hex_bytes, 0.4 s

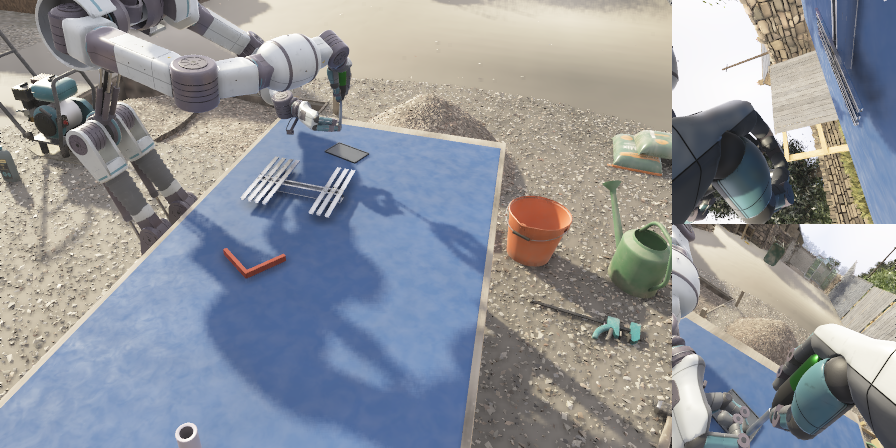R 26 678 1689, 7 98 17, 31 -19 93, 20, tips 22 37 153, 34 76 154, 9 79 154. L 34 806 1689, 98 17 -4, -1 28 96, 0, tips 24 -50 133, 28 -65 135, 9 -54 84. Base. Camera 968, 1 59 81, 100 -2 0

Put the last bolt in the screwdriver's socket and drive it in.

80080E805817773AFAF4080080D800800800800800800800800800800800800800FFF800800800800800800800800800800800800
